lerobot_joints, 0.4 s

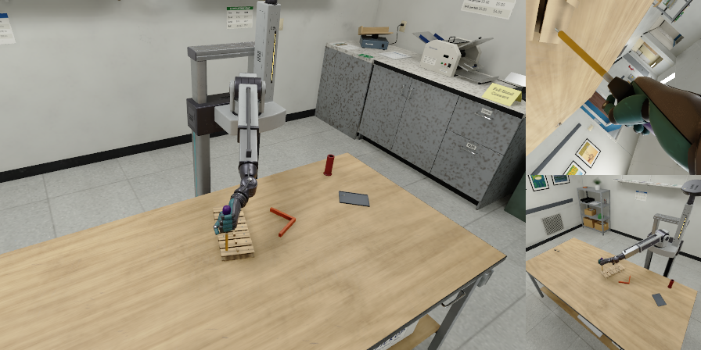R joints 29 74 176 -95 -28 6, 693 -507 938, -8 -99 -11, 98 -6 -20, 0, tips 35 65 101, 19 31 74, 5 29 74, -8 26 68, -20 28 66. Torso joints 675. Base. Camera 1592 -908 1815, -69 47 -55, 52 85 6
{"j1.pos": 28.8, "j2.pos": 74.2, "j3.pos": 176.2, "j4.pos": -94.7, "j5.pos": -28.1, "j6.pos": 6.1, "grip.pos": 0, "thumb_x.pos": 35.0, "thumb_y.pos": 65.5, "thumb_z.pos": 101.3, "index_x.pos": 19.3, "index_y.pos": 31.4, "index_z.pos": 73.7, "middle_x.pos": 5.4, "middle_y.pos": 28.9, "middle_z.pos": 73.9, "ring_x.pos": -8.3, "ring_y.pos": 26.3, "ring_z.pos": 68.4, "little_x.pos": -20.0, "little_y.pos": 27.7, "little_z.pos": 66.3, "t1.pos": 675.0, "forward.pos": 0.0, "left.pos": 0.0, "turn_left.pos": 0.0}

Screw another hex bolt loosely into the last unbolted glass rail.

{"j1.pos": 28.7, "j2.pos": 74.0, "j3.pos": 175.8, "j4.pos": -94.5, "j5.pos": -28.1, "j6.pos": 6.2, "grip.pos": 0, "thumb_x.pos": 34.0, "thumb_y.pos": 67.4, "thumb_z.pos": 100.3, "index_x.pos": 21.0, "index_y.pos": 29.9, "index_z.pos": 68.5, "middle_x.pos": 5.4, "middle_y.pos": 28.7, "middle_z.pos": 73.7, "ring_x.pos": -8.3, "ring_y.pos": 26.9, "ring_z.pos": 64.3, "little_x.pos": -17.6, "little_y.pos": 28.8, "little_z.pos": 52.3, "t1.pos": 675.1, "forward.pos": 0.0, "left.pos": 0.1, "turn_left.pos": 0.0}
